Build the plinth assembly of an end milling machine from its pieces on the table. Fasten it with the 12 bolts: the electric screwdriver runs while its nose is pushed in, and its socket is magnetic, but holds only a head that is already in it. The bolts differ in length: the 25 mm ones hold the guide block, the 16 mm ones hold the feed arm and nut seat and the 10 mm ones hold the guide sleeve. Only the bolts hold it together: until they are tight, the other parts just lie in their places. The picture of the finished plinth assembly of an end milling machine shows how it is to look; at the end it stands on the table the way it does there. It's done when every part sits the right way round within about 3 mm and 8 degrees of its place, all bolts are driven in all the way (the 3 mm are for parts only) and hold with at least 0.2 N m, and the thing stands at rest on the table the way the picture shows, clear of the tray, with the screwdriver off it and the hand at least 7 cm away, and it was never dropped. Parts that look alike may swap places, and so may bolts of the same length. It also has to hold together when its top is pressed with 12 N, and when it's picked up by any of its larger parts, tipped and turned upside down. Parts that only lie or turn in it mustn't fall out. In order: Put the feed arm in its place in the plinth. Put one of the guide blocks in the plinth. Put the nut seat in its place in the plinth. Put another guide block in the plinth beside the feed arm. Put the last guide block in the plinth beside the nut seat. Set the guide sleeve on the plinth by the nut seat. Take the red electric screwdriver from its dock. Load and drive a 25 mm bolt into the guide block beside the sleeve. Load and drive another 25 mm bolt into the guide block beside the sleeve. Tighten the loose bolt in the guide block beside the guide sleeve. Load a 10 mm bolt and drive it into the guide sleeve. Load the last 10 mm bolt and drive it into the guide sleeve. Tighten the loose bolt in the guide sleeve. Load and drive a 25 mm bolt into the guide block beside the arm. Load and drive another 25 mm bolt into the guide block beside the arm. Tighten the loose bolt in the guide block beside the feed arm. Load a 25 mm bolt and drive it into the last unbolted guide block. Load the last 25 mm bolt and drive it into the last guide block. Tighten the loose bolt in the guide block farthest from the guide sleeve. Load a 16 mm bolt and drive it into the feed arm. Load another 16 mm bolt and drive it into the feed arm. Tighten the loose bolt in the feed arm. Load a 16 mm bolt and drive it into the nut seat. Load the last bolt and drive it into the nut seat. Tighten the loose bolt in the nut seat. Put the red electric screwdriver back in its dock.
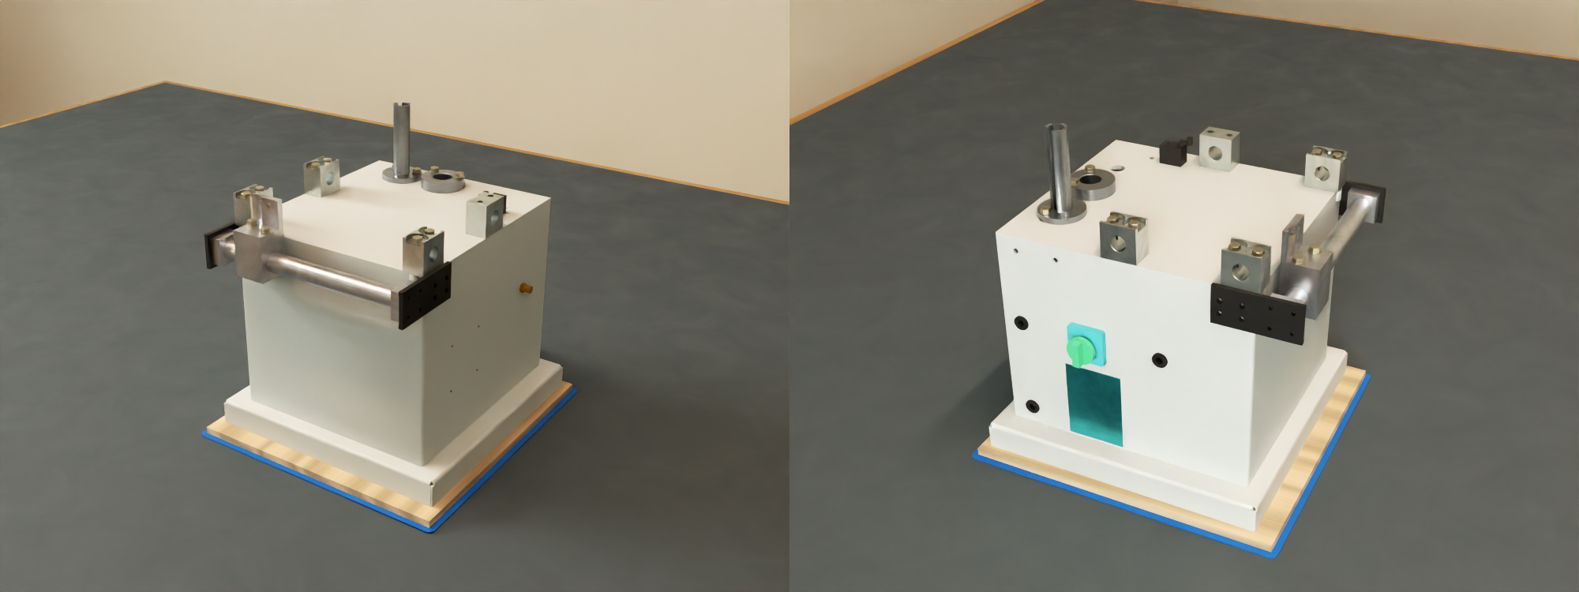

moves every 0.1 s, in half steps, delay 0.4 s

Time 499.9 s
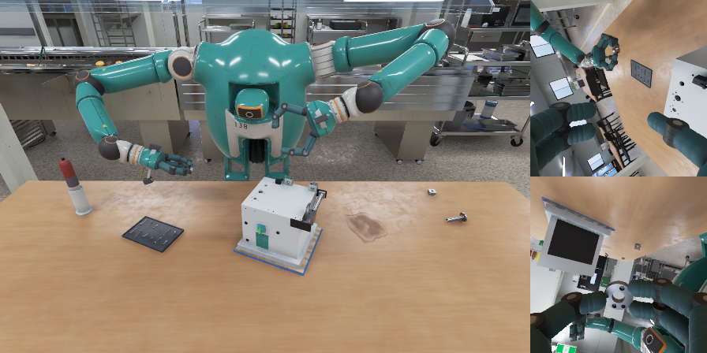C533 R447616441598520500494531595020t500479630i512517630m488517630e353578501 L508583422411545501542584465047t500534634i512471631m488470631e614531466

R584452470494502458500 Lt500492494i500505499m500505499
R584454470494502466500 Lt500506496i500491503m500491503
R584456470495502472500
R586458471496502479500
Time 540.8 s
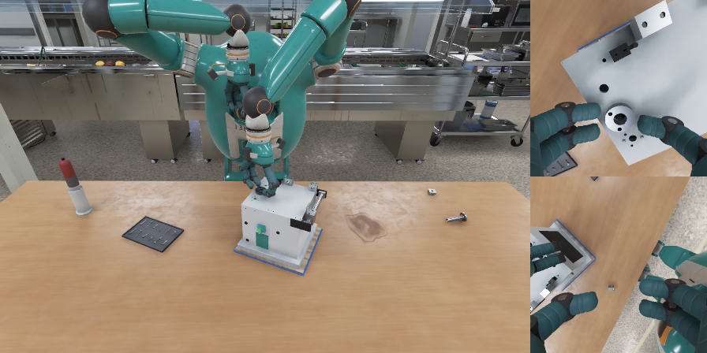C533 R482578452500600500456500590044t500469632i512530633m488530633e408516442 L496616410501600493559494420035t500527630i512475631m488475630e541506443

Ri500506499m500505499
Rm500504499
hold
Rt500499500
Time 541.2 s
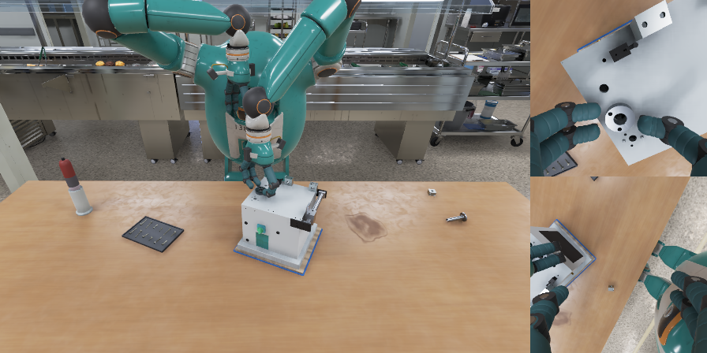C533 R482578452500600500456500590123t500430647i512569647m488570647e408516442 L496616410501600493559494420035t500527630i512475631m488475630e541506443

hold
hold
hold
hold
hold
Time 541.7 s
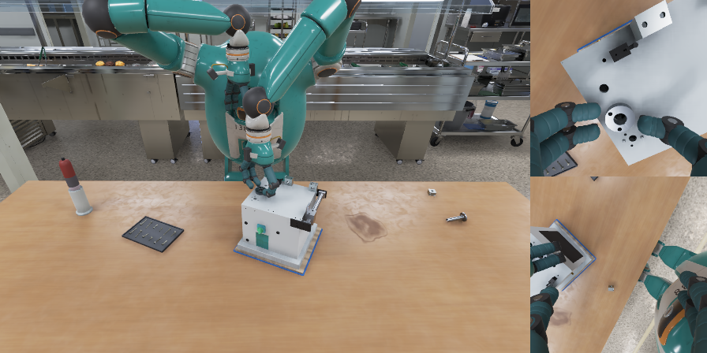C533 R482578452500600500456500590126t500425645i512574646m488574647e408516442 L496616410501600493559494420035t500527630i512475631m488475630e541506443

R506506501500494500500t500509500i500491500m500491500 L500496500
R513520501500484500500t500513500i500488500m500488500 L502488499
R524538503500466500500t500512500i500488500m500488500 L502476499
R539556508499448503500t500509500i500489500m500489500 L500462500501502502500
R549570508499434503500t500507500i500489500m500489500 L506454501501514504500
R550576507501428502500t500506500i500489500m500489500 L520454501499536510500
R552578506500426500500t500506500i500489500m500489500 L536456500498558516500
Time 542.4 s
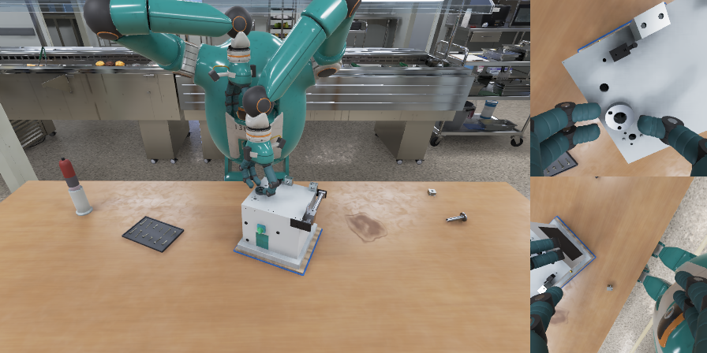C533 R483579452500600500451500587116t500432646i512566647m488566647e409517441 L496615410501600493559494420035t500527630i512475631m488475630e542506444

R553578508500426500500t500506500i500489500m500489500e566552480 L546456500496576519500
R553576508500426500500t500507500i500488500m500488500 L552456499491586523500
R550576507500426500500t500508500i500488500m500488500 L555458499485588524500
R552578506501426502500t500509500i500488500m500488500 L555460499481586525500
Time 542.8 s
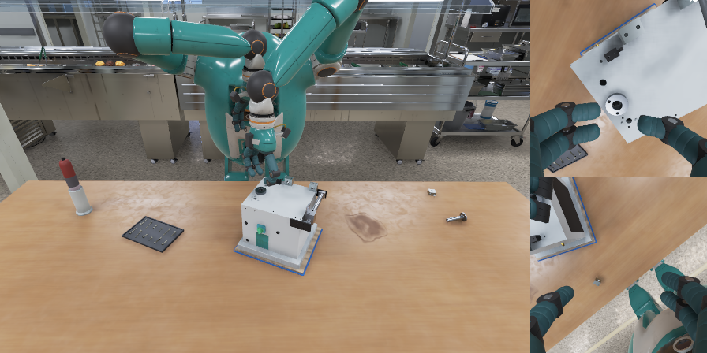C533 R492593453498600500418499557093t500443646i512553647m488553647e422527434 L498606410497600493549496413035t500527630i512475631m488475630e550502446

R554576505501426502500t500509500i500488500m500488500 L552458499478586524500
R555578507501426502500t500509500i500488500m500488500 L552458499473586525500
R554580509500426500500t500510500i500489500m500489500 L549460498467584527500e585546544
R549576508500432500500t500512500i500494500m500494500e557544510 L549460498463582527500
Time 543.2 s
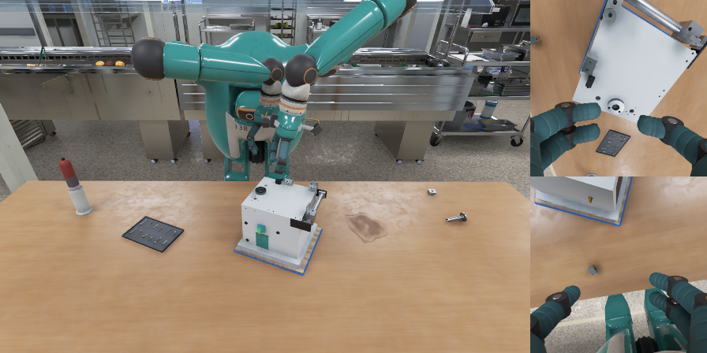C533 R505612455497600499400497498069t500452646i512538647m488538647e439542430 L510595410474596495484491402035t500527630i512475631m488475630e585510451

R538568506501444502500t500512500i500496500m500496500 L551460497458580528500
R527550504500462500500t500513500 L553456496454576528500
R512536504502482499500t500505498i500494498m500494498 L555464499451574528500
R503516498499494498500t500512496i500488497m500488497 L552458499447570528500
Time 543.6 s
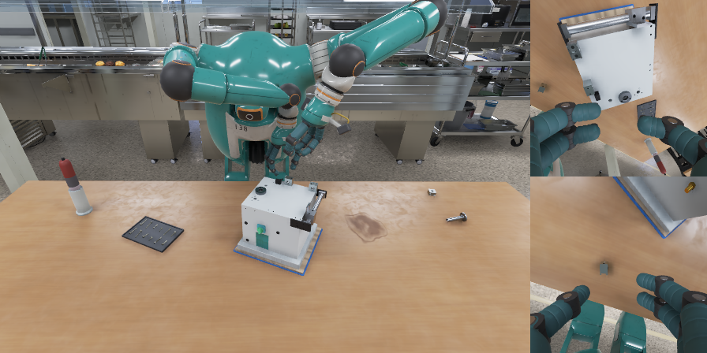C533 R517630457496600498416496446044t500463646i512524647m488524647e453554431 L520586410454589498435464434035t500527630i512475631m488475630e604520460

Rt500515494i500486495m500486495 L549458498444566528500
R498500501500500500500t500511497i500492498m500492498 L542466498450556526500
Rt500495503i500509502m500508502 L531476499463540520500
L516486499476524511500
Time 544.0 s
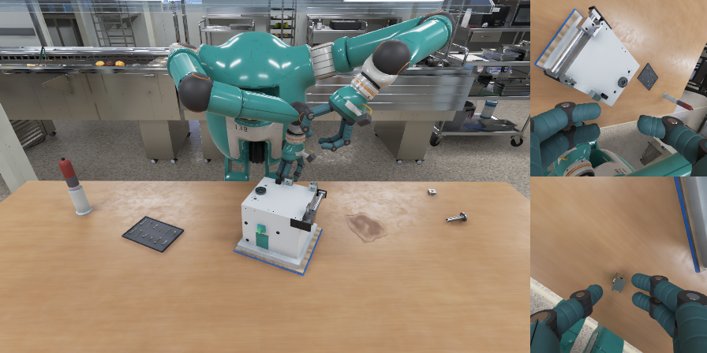C533 R521639457496600498431496428028t500475645i512520646m488520646e457558433 L532577409435576500424435493035t500527630i512475631m488475630e615528470

Ri500510503m500510503 L506494498
Rt500497501
hold
hold
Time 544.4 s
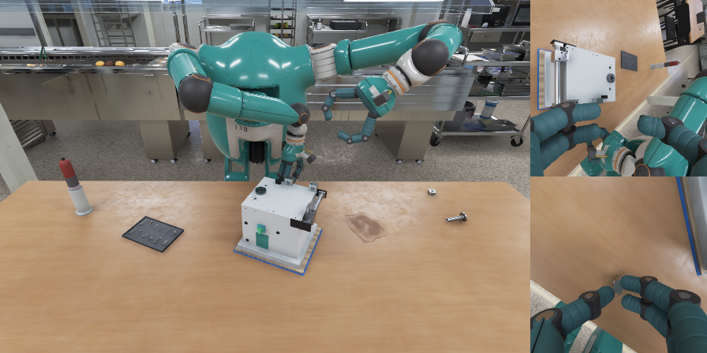C533 R521640457496600498431496427014t500483643i512515645m488514645e457558433 L539570409424565502441430540035t500527630i512475631m488475630e619532474

hold
hold
hold
hold
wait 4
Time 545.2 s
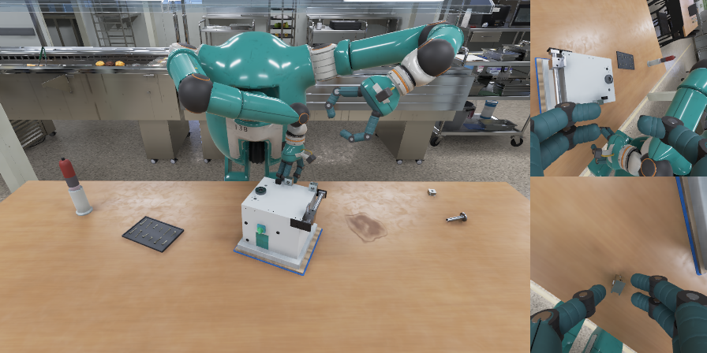C533 R521640457496600498431496427026t500478645i512521647m488521647e457558433 L540569409423564502443430543035t500527630i512475631m488475630e619532474

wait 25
R500504500
R500510500
R499518498t500501500i500499500m500499500
R499526498t500504499i500496499m500496499
R499530498502500499500
R497528499t500504499
R497522499i500498500m500498500
R500512500t500502500i500498500m500498500
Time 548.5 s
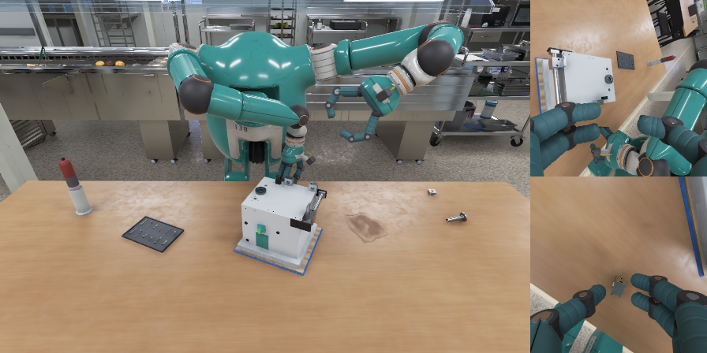C533 R521642457496600498431496427026t500478645i512521647m488521647e457560433 L540569409423564502443430543035t500527630i512475631m488475630e619532474

R500506500t500502500
Rt500498501i500502501m500502501
Ri500502501
Rt500501501i500498501m500498501
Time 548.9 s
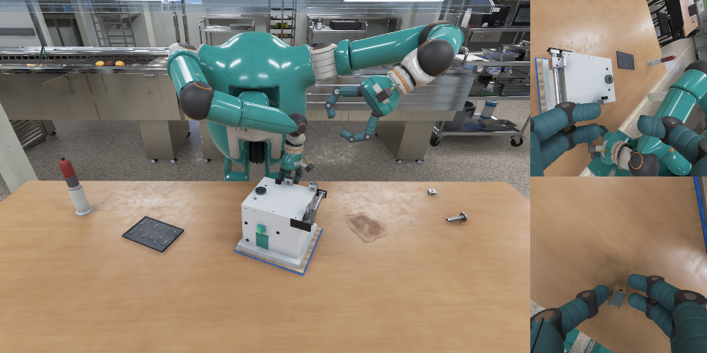C533 R521648457496600499431496427018t500482644i512517646m488517646e457563433 L540569409423564502443430543035t500527630i512475631m488475630e619532474

Rt500504500i500495500m500495500
hold
Rt500505500i500494500m500494500
Rt500504500i500495500m500495500
Rt500504500i500495500m500499500
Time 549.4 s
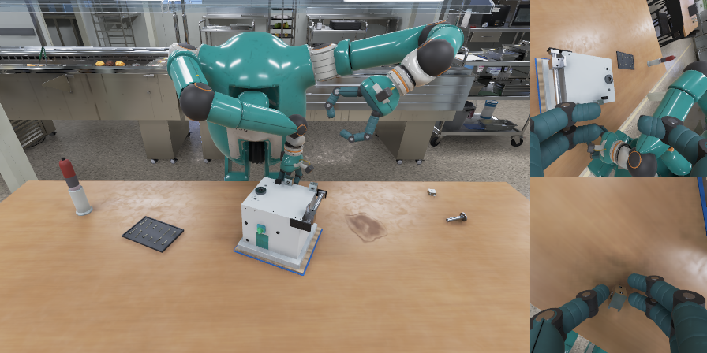C533 R521648457496600499431496427018t500482645i512517647m488517647e457564433 L540569409423564502443430543035t500527630i512475631m488475630e619532474

Rt500499500i500494500
Ri500495500m500500499
Rt500503499i500499499m500495498
Rt500506498i500499498m500494498
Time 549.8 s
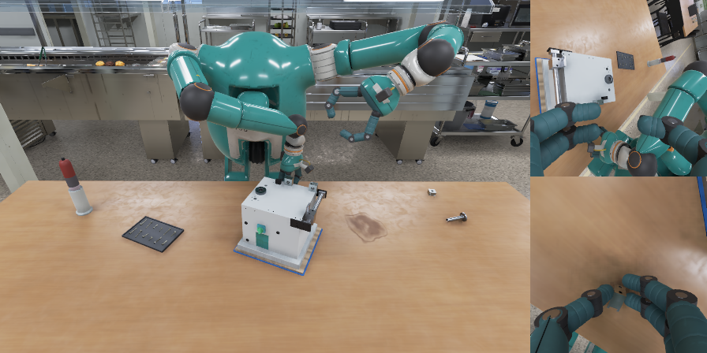C533 R521648457496600499431496427008t500487646i512510647m488513647e457563433 L540569409423564502443430543035t500527630i512475631m488475630e619532474

hold
hold
hold
hold
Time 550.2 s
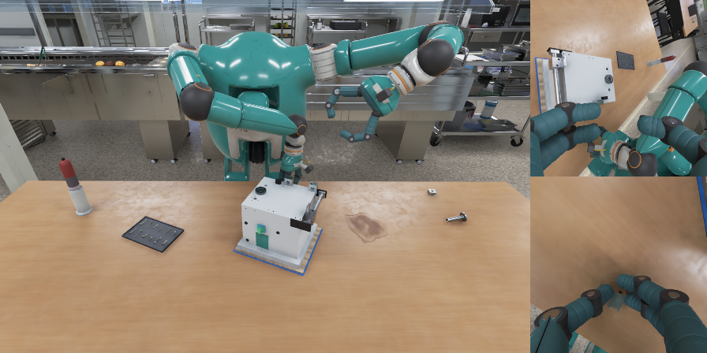C533 R521648457496600499431496427006t500486646i512506647m488513647e457563433 L540569409423564502443430543035t500527630i512475631m488475630e619532474

hold
hold
hold
hold
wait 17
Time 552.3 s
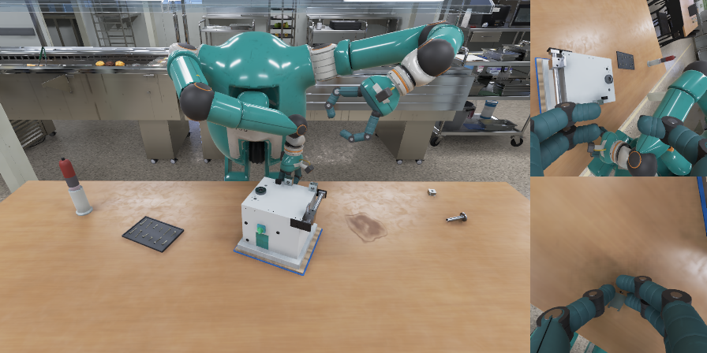C533 R521648457496600499431496427004t500488645i512506645m488513647e457563433 L540569409423564502443430543035t500527630i512475631m488475630e619532474

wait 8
Lt500505506i500494506m500495506
Lt500518514i500479514m500480514
Lt500536516i500462516m500463516
Lt500537511i500459510m500459510
Lt500530503
Lt500516499i500486499
Lt500508498m500496499
Lt500503499
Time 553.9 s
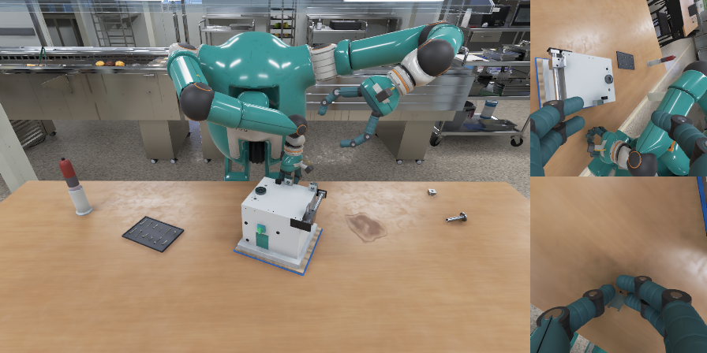C533 R521648457496600499431496427004t500488645i512506645m488513647e457563433 L540569409423564502443430543102t500558647i512440648m488440648e619532474

hold
Lm500499500
hold
hold
hold
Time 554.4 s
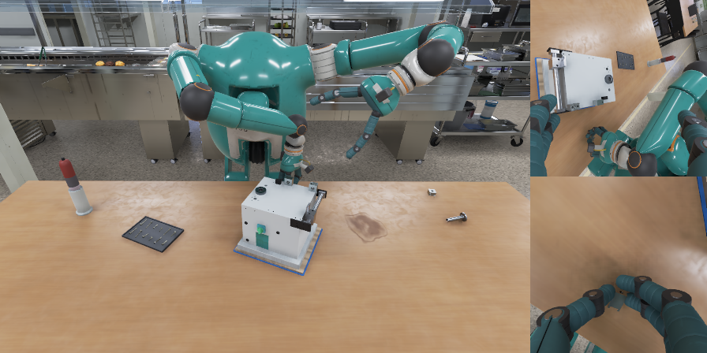C533 R521648457496600499431496427004t500488645i512506645m488513647e457563433 L540569409423564502443430543126t500575645i512426647m488427647e619532474

R500498500 Lt500496500i500504500m500504500
R500492500 L494506506497496499500t500488500i500512500m500512500
R499484498 L486514514494492499500t500488500
R499468496499506498500 L470524527492486496500t500490499i500510499m500511499
R499454491500516493500 L457532533488480493500t500493500i500510500m500511500
R494444477501538487500 L453534534488480496500t500494500i500511500m500511500
R490438463504560481500 L456534527491484497500t500494500i500512500m500512500e503492512
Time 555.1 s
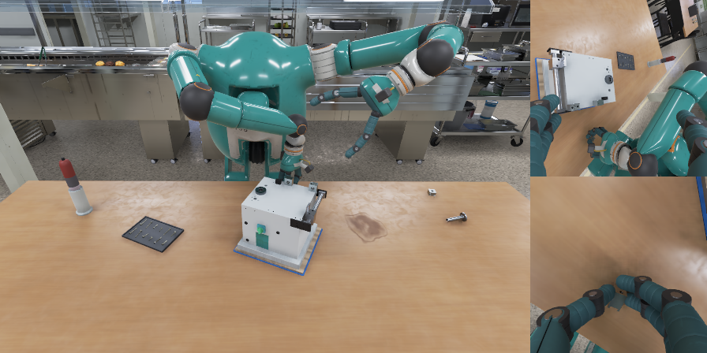C533 R521647457496600499431496427004t500488645i512506645m488513647e457562433 L539570410424564500442431543117t500568646i512434647m488434647e620532476

R490434453508574476500 L467526515493492497500t500494500i500511500m500512500
R491434451510580472500 L479514504t500493500i500511500m500512500
R487442451514582474500 L493512500t500492500i500512500m500512500
R487436448517582472500 Lt500492500i500512500m500512500
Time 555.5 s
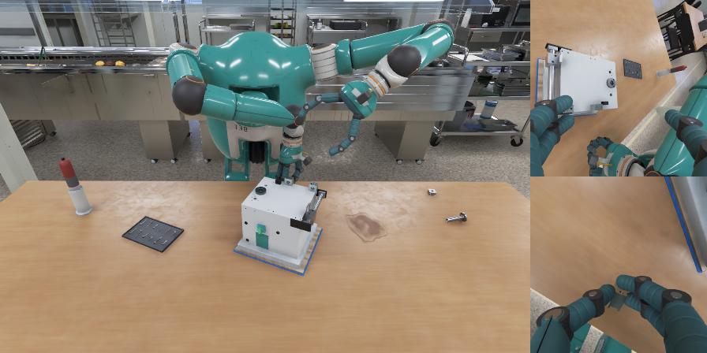C533 R520637453503600499418502443004t500488645i512506645m488513647e448557431 L530577416427566485434436540095t500558646i512446647m488447647e621531481

R490438449522580471500 L500498500500498500500t500491500i500512500m500512500
R491438451525578473500 Lt500491500i500512500m500512500
R489438452530576473500 L500500500500500500500t500491500i500505500m500505500
R489438452534576472500e435500507 Lt500489500i500506500m500505500
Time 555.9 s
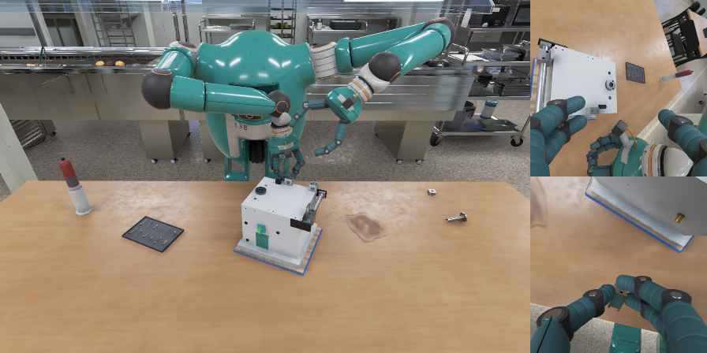C533 R518625444520598499402520491004t500488645i512506645m488513647e434554429 L526580417428567482433438539076t500551646i512458647m488459647e621530480

R489436452539574472500 Lt500488500
R490434449542572472500 Lt500495500i500502500m500501500
R492432448544568473500 Lt500494499i500507499m500506499
R492442452544562473500 Lt500487496i500512497m500512497
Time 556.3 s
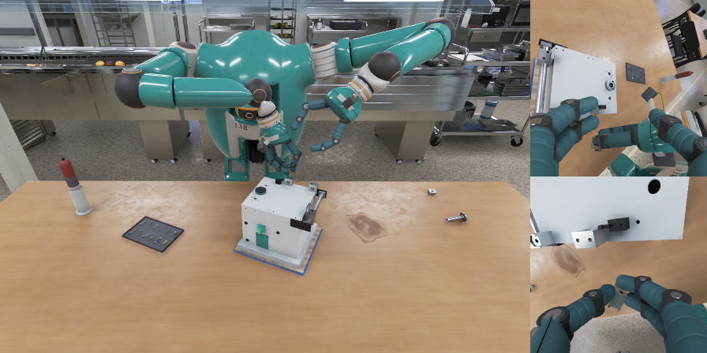C533 R516609432543590499426536557004t500488645i512506645m488513647e415554431 L526580417428567482432438539051t500539646i512471647m488472647e621531480

R495454465536548478500 Lt500483495i500515496m500515496
R496468476526532485500 Lt500499501i500497501m500497501
R498484489514516493500
R499496496 Li500490502
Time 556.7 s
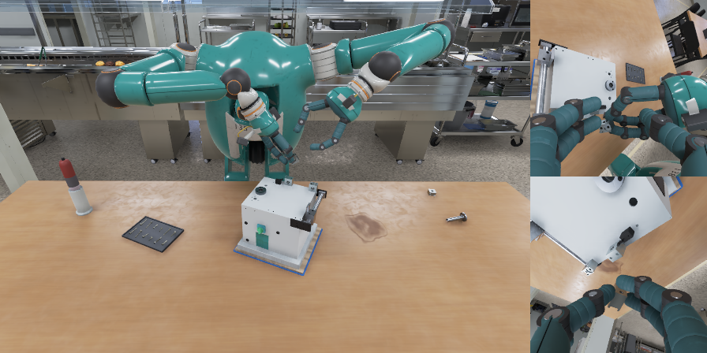C533 R515595421560580499474521594004t500488645i512506645m488513647e405555433 L526580417428567482432438539037t500530645i512476647m488476646e621531480

hold
Lm500498500
hold
hold
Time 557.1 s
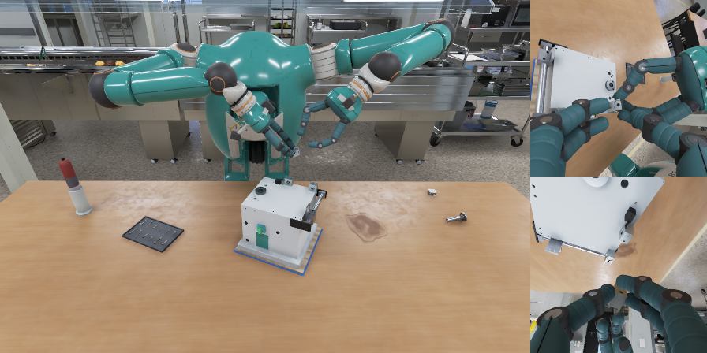C533 R514589417567574499495506600004t500488645i512506645m488513647e403556434 L526580417428567482432438539030t500525645i512478647m488478646e621531480

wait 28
Lt500499500i500501500m500501500
L497506499501502502500
L495514496502502503500t500498500m500502500
L490520492502504506500t500497500i500501500e493502483
L483526489502504506500t500496499i500503500m500503500
L481524489501502504500t500495498i500504499m500503499
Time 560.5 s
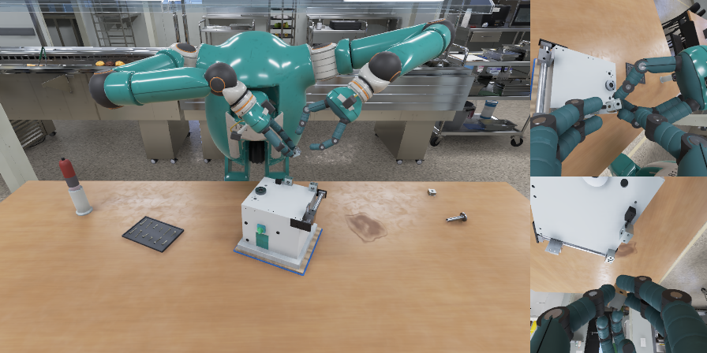C533 R514589417567574499495507600004t500488645i512506645m488513647e403556434 L526580417428567482433438539034t500526646i512475646m488475647e621531479

L482524495502502503500t500496499m500504499
L486510497t500501500i500501500m500501500
L492506498t500503501m500499501
Lt500503501
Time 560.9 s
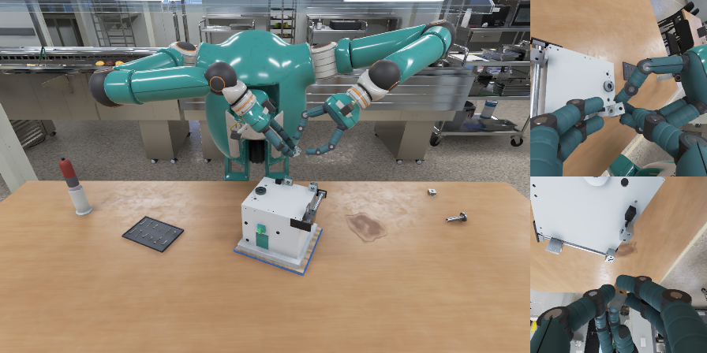C533 R514589417567574498495507600004t500488645i512506645m488513647e403555435 L523585415425564485436434540028t500522645i512477646m488477647e619533475

hold
Lt500499501m500502500
Lt500496500i500504500m500506499
Lt500495500m500506500
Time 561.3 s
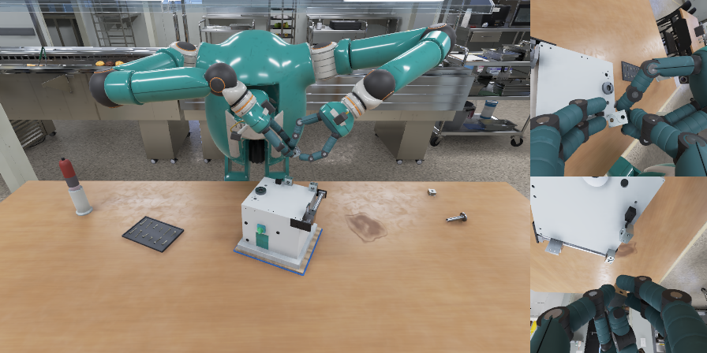C533 R514589417567574499495507600004t500488645i512506645m488513647e403555435 L521587415424563486437433540027t500522645i512478646m488479647e619534473

Lt500495500i500504500m500505500
Lt500495500i500504500m500505500
Lt500495500i500504500m500501500
Lt500500499i500504501
Lt500501499i500504500
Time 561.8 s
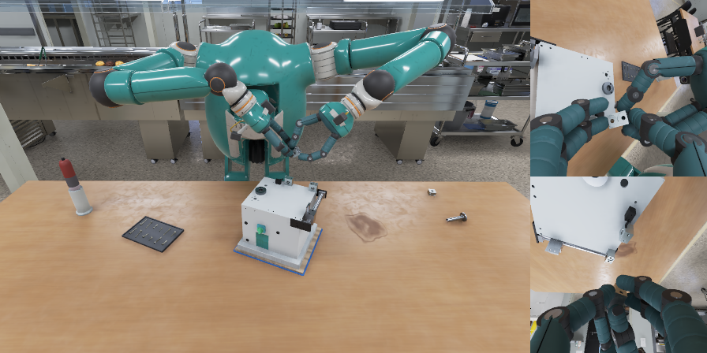C533 R514589417567574499495507600004t500488645i512506645m488513647e403555435 L521587415424563486437433540019t500518645i512482646m488483647e619534473

Li500505500
Li500506500
hold
Lt500501500i500505500
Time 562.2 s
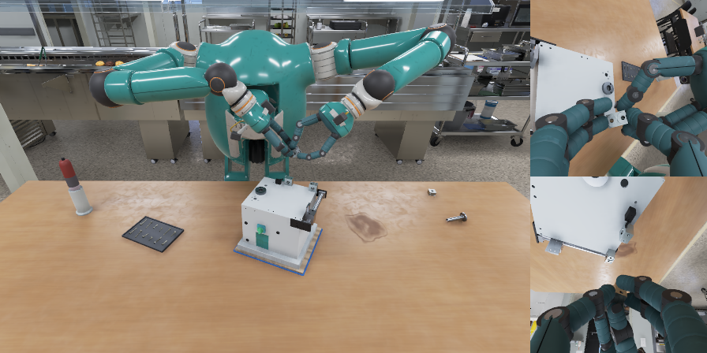C533 R514589417567574499495507600004t500488645i512506645m488513647e403555435 L521587415424563486437433540016t500518645i512486647m488483647e619534473

hold
Lt500497499i500502499m500504499
Lt500495499i500502499m500505499
hold
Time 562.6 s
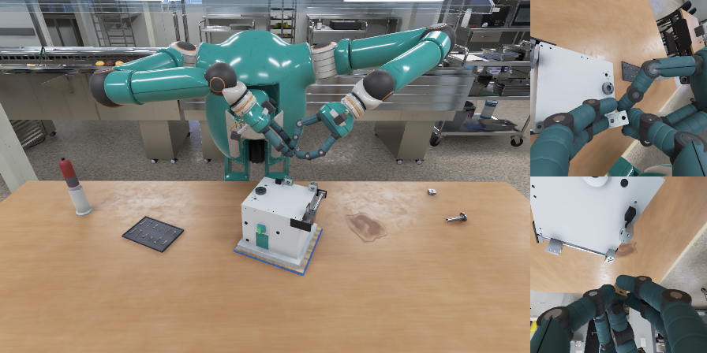C533 R514589417567574499495507600004t500488645i512506645m488513647e403555435 L521587415424563486437434540014t500518645i512492647m488483647e619534473

Li500501499
Li500501499m500506498
hold
hold
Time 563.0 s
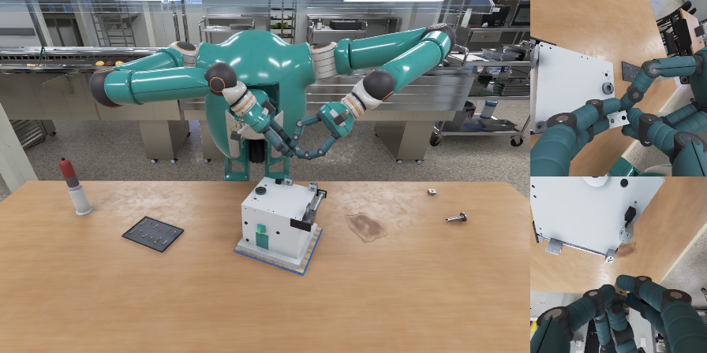C533 R514589417567574499495507600004t500488645i512506645m488513647e403555435 L521587415424563486437434540011t500517645i512494646m488484647e619534473

hold
Rm500494498
hold
hold
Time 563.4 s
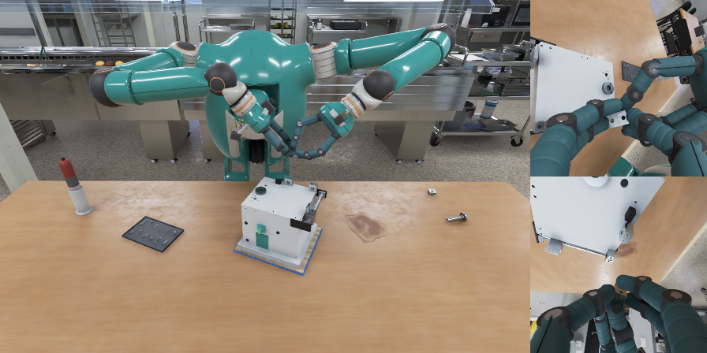C533 R514589417567574499495507600004t500488645i512506645m488513647e403555435 L521587415424563486437434540010t500517645i512495645m488484647e619534473

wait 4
Rt500503499m500495498
Rt500501499m500498499
Rt500499500m500501500
Rt500498500i500502500m500502500
Rt500497500i500504500m500503500
Rt500496500i500505500m500504500
Rt500493500i500511501m500507500
Ri500511501m500505499
Ri500509501
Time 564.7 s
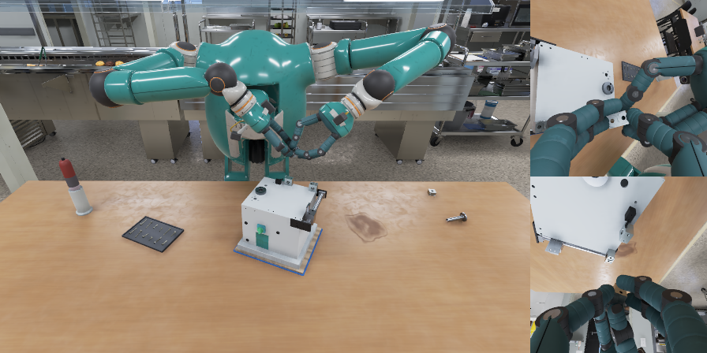C533 R514589417567574499495507600007t500486645i512506645m488514647e403555435 L521587415424563486437434540010t500517645i512495645m488484647e619534473

Ri500505501m500501500
hold
hold
hold
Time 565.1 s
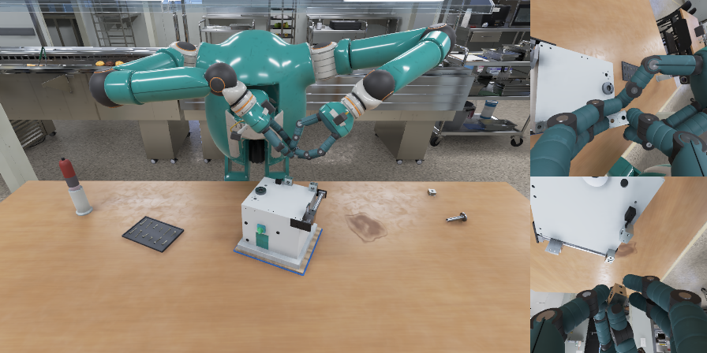C533 R514589417567574499495507600022t500480645i512517646m488520647e403555435 L521587415424563486437434540010t500517645i512495645m488484647e619534473

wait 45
R498498501
R494494502 L503498501
R488486501 L504496499499500498500
R480478499 L508494497498500497500
R471470500 L508498490492500491500
R464462500 L502508470481500479500
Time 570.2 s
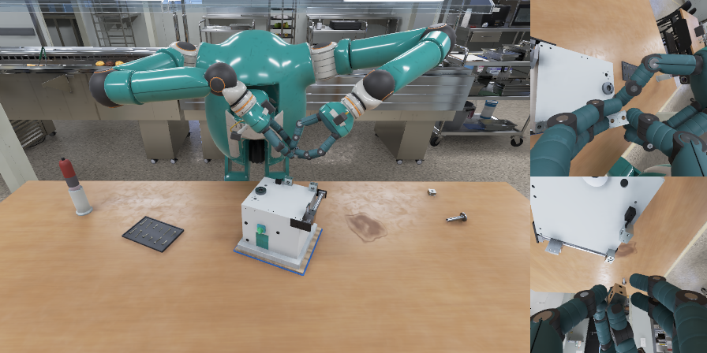C533 R514589417567574499495507600024t500479645i512520647m488521647e402555435 L521587415424563486437433540010t500517645i512495645m488484647e619534473

R458454502 L493520450469502465500
R452446501 L488528431462504453500
R451444499 L487534422457506447500
R462454501 L485534421458508441500
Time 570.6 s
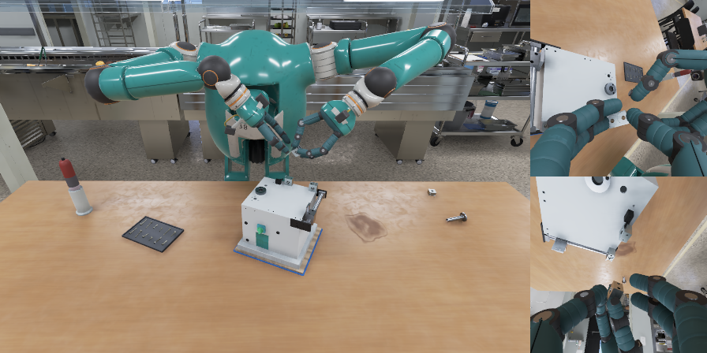C533 R509583417567574498495507600024t500479645i512520647m488521647e397552437 L523587413427566483434439543010t500517645i512495645m488484647e618532472

R475470502 L487536422462508439500e416474424
R488486501500500500500 L489536430469506446500
L491538443478506457500
L495544467487504473500
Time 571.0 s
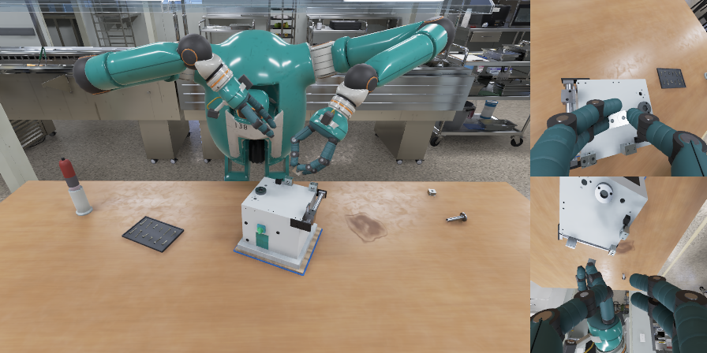C533 R500573417567574498495507600024t500479645i512520647m488521647e392548440 L521592400448579467422473557010t500517645i512495645m488484647e610528462

L498542487494500487500
L501532497
L500520500499500498500
hold
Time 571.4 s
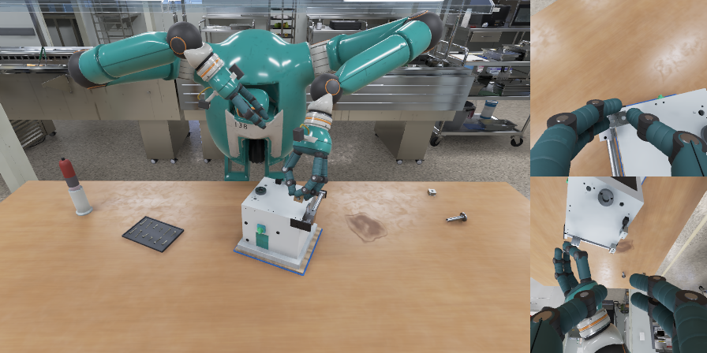C533 R497569417567574498495507600024t500479645i512520647m488521647e389546442 L519602384479584450425519563010t500517645i512495645m488484647e591526446

R500500500
hold
hold
hold
